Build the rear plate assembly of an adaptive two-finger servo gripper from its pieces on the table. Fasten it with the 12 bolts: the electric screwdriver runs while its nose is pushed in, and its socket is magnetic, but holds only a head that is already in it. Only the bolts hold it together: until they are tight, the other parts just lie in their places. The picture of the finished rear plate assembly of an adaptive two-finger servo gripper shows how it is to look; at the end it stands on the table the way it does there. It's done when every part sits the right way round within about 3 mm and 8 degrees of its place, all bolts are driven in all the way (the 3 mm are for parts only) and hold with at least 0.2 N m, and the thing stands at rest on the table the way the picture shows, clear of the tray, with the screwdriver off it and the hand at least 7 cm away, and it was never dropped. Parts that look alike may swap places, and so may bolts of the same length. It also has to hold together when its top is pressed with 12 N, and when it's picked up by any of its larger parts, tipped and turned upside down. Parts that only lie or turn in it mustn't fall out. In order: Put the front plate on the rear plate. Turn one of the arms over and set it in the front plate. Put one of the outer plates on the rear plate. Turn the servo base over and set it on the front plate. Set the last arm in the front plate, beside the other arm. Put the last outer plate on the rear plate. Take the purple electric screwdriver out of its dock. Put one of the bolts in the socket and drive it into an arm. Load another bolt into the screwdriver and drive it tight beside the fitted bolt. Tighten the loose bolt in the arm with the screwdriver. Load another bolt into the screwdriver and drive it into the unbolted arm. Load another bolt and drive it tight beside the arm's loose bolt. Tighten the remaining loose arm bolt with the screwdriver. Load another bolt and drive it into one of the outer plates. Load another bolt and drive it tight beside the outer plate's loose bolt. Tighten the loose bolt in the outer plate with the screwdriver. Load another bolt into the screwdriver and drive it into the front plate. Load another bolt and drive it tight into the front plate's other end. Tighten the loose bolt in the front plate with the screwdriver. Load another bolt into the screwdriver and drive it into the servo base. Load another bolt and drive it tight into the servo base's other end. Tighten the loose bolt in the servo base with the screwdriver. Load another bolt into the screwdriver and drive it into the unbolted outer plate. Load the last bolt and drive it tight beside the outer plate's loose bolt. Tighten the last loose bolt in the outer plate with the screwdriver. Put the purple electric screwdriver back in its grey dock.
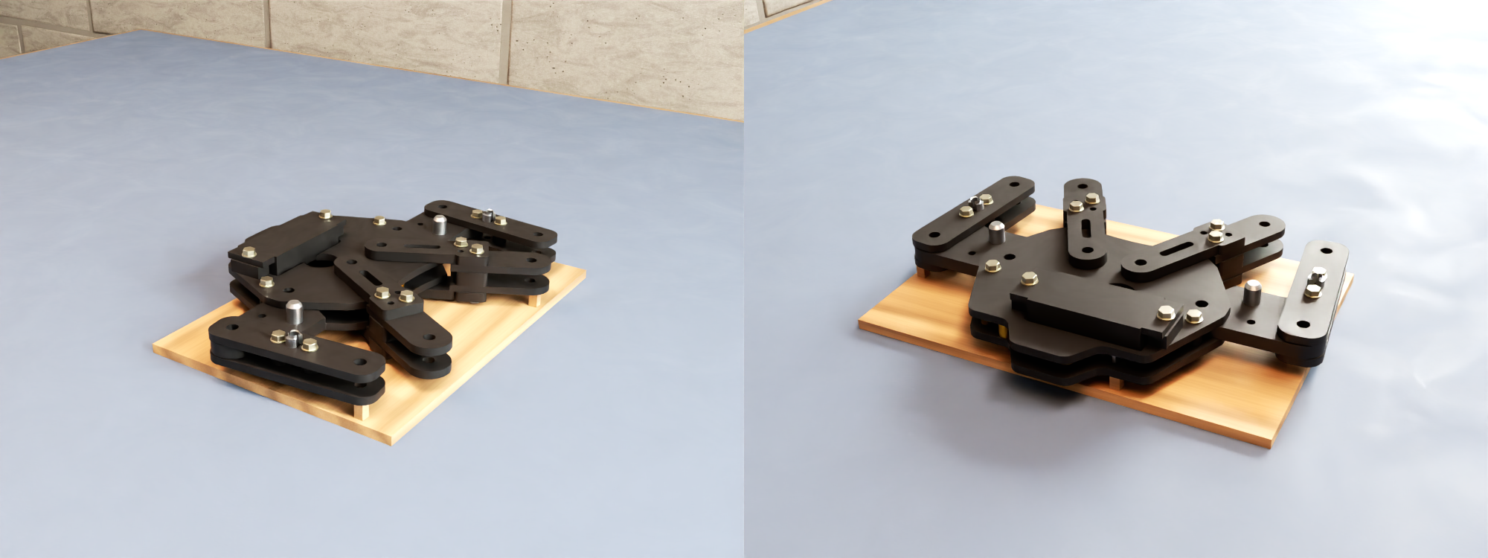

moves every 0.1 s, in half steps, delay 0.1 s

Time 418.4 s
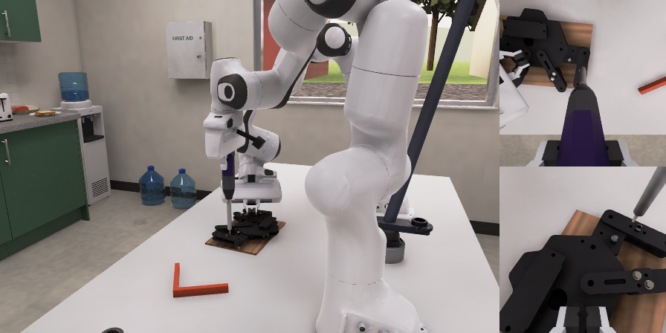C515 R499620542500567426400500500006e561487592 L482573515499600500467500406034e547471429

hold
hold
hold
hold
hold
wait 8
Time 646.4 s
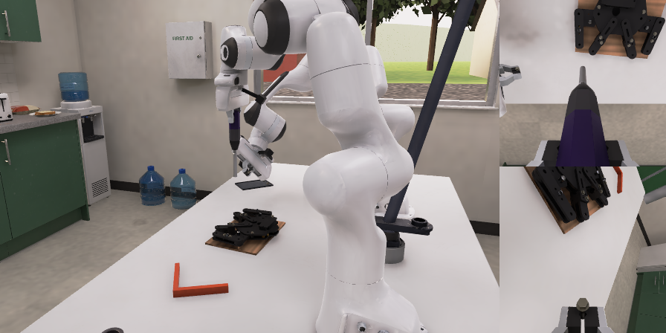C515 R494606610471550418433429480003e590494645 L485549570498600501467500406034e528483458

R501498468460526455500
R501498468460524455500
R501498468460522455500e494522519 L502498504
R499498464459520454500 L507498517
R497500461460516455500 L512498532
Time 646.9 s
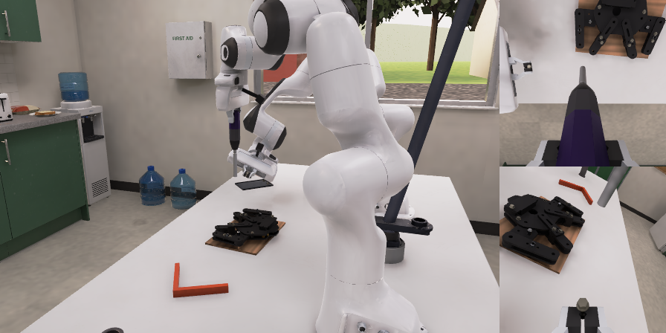C515 R494606601468531410409464520003e588499649 L485549571498600501467500406034e528483459

R495498457466512462500 L518498542
R493496456472508469500 L517498545
R490496460482506480500 L516500539
R489498463493502490500 L512500532
R491498471498500496500 L508498523
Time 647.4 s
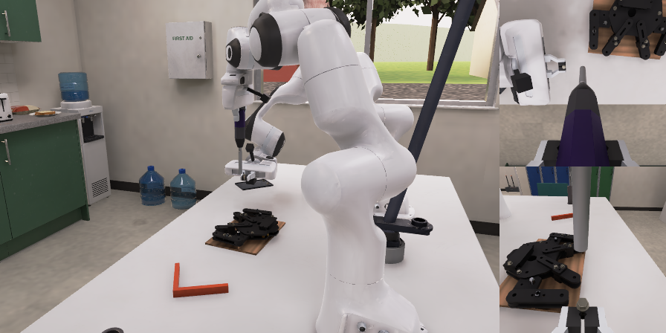C515 R492605590467517407406499534003e583504651 L489549581499600500467500406034e526488466

R493498479 L505498518
R493498488 L502496512
R495498491 L503498510
R497500495
hold
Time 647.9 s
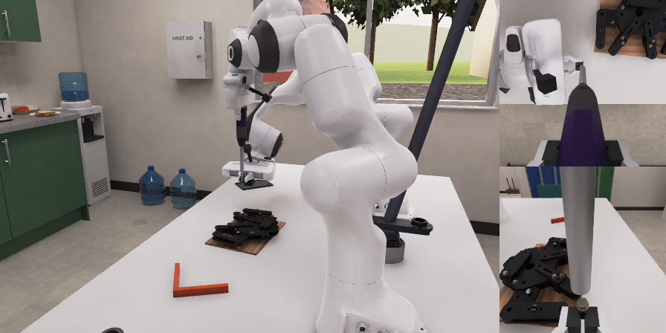C515 R490605586467517407406500533003e581504650 L491549586498600501467500406034e525491470

hold
hold
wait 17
L500504500
L498510501
L498512501
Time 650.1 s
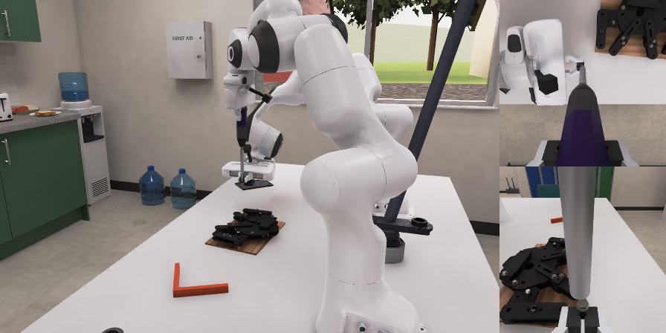C515 R490605585467517407406500534003e581504650 L491550586498600501466500406034e525491470

R500498500 L498510501
L500506500
L500504500
L500504500
L500506500
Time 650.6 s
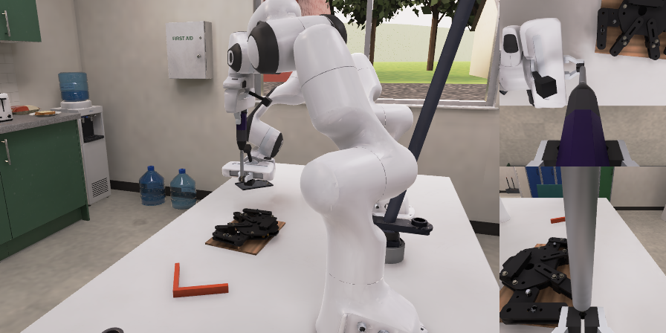C515 R490605586467517407406500534003e581504650 L490552586498600501467500406034e525491470

L500508500
L500510500
L500512500
R500496500498500501500 L499512498
hold
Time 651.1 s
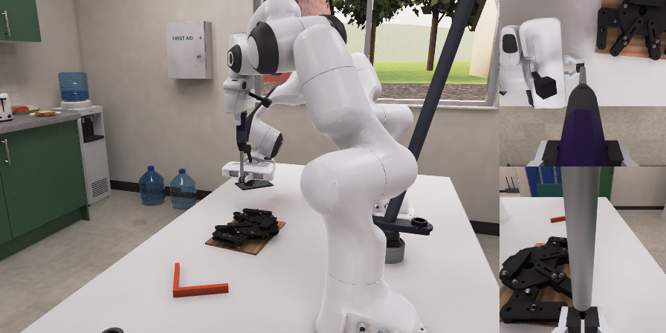C515 R490605586467518407406500534002e581504650 L490553586498600501467500406033e524492470

hold
hold
R500498500
L500506500
hold
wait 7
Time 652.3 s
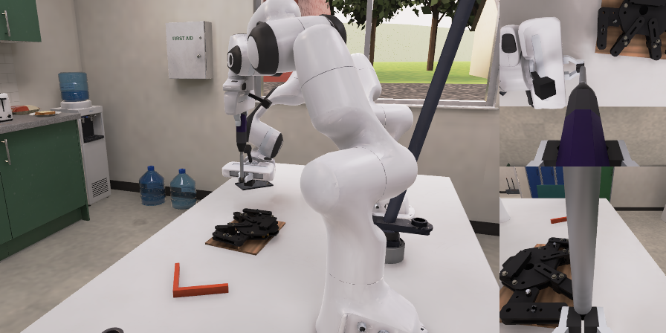C515 R490605585467517407406500534002e581505651 L490554586498600501467500406034e524492470

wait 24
R500498500500500500514
R500498500500500500509 L500502500
L502498499
L502496499
L501492502
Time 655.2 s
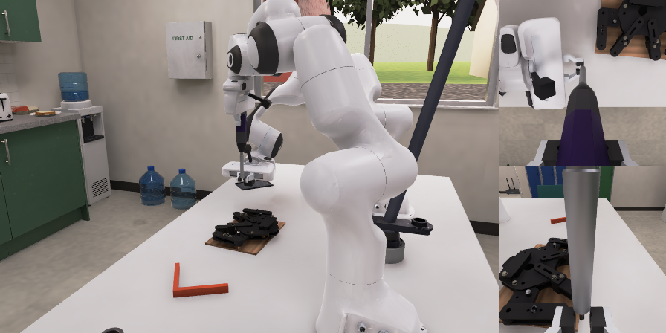C515 R490605585467517407406500534011e581505651 L490554585498600501467500406034e524492470

R502502504 L500482500
R506504506502498499500 L501470497
R505506502506494499500 L508462480
R502506487509490500500 L516466453
R500510470511486499500 L522476427
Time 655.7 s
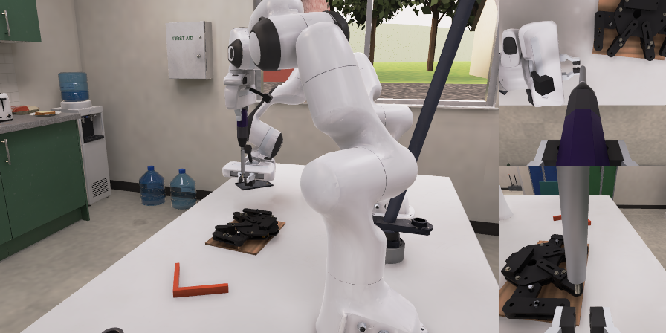C515 R491606586470520407405499531011e580504650 L491548582499600501467500406034e525490469

R500514462512484498500 L528490408
R499516455512482498500 L532498399
R497518452512480498503 L532500394
R498520449512478496500e461510482 L532504394
R499524451510480497500 L531508397
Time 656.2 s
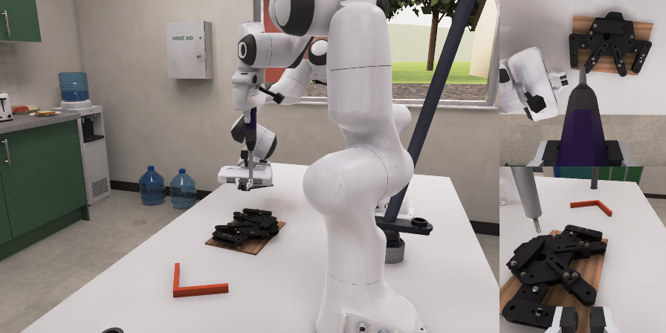C515 R491609576484529406401498516011e572503645 L499547560498600502466501406034e538475447

R499526455508482498495 L530516398
R500526457506486499494 L528526399
R499526464504490500500 L524540413
R501524472 L518556436
R500520482502498499500 L511560460
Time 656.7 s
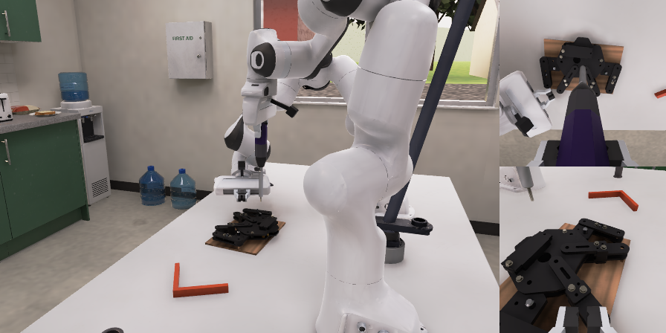C515 R490617563500535406400500500006e563508641 L507556532498600502467501406034e554471427

R500516487 L506552481
R499512489 L502538495
R501510493 L501530497
R500506496501500502504 L499522498
R501502497501500502504 L499516498
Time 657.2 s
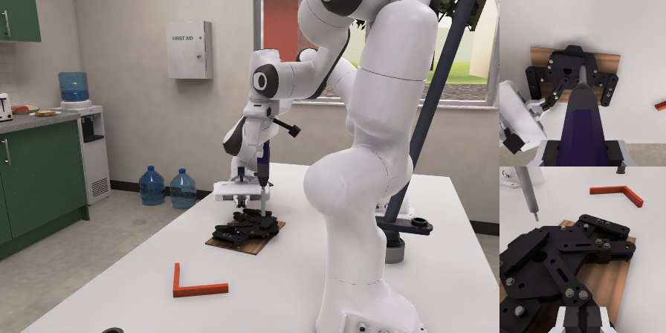C515 R490620560500536407400500500006e559512640 L508568528498600501467500406034e555471427

L500510500
R500500500500500500497 L502506499
L502502499
hold
hold
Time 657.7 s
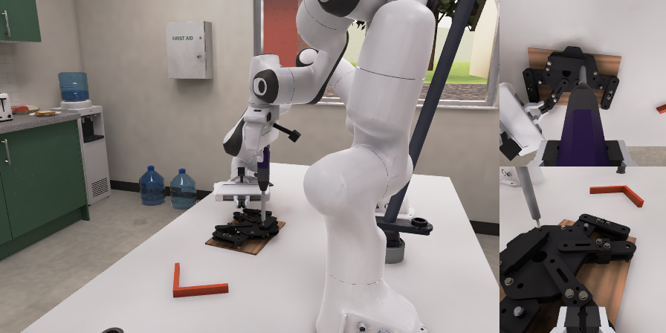C515 R490621560500536407400500500005e559512640 L508571527498600501467500406034e554471428

hold
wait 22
L501500502
L501504502
L501504502
L500502500
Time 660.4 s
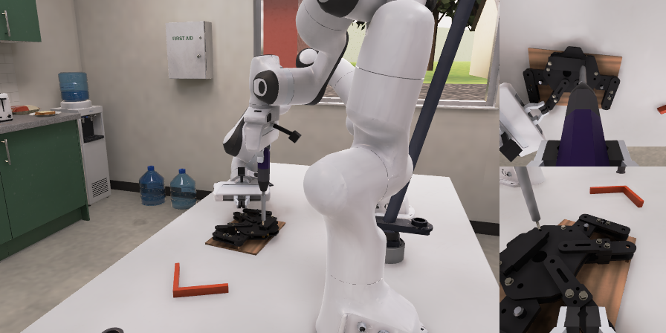C515 R490621560500536407400499500005e559512640 L508571528498600501467500406034e553471428

L500504500
L500508500
L500506500
hold
hold
hold
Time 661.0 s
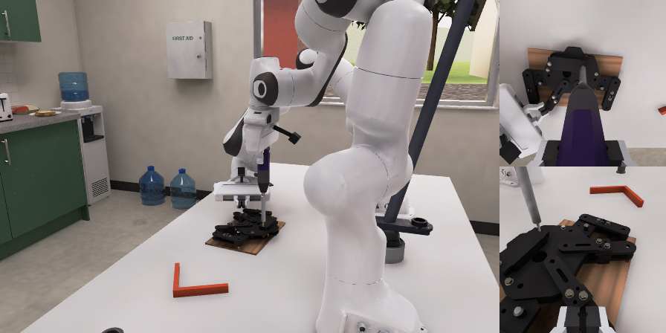C515 R490621560500536407400499500005e559512640 L508572528498600501467500406034e553471429

hold
hold
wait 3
L502500499
L502494499
L499494498
